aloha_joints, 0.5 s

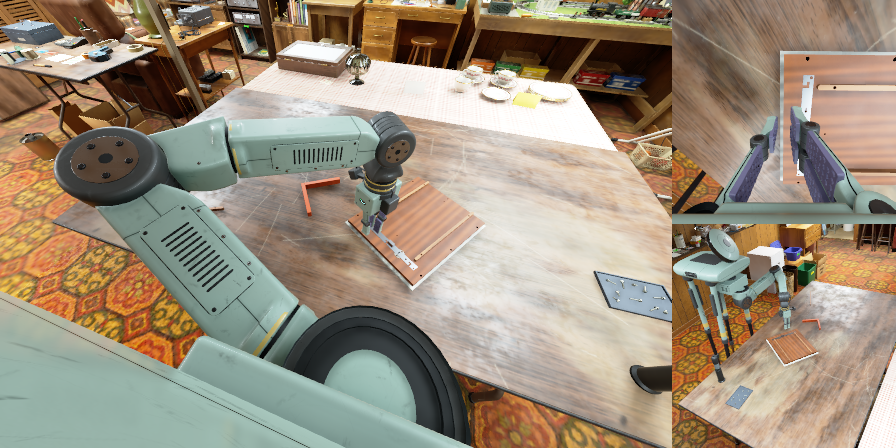R joints -76 108 83 131 72 84 -111, 573 49 838, 0 0 -100, 83 -56 0, 16. Torso joints 580. Base. Head 19 53. Camera 226 24 1301, 56 19 -80, 32 -95 0
[-1.331, 1.881, 1.444, 2.292, 1.254, 1.463, -1.943, 0.13, 0.580, 0.000, 0.000, 0.000, 0.326, 0.932]

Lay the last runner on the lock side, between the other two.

[-1.331, 1.880, 1.444, 2.291, 1.254, 1.463, -1.942, 0.13, 0.580, -0.001, 0.029, 0.002, 0.326, 0.932]
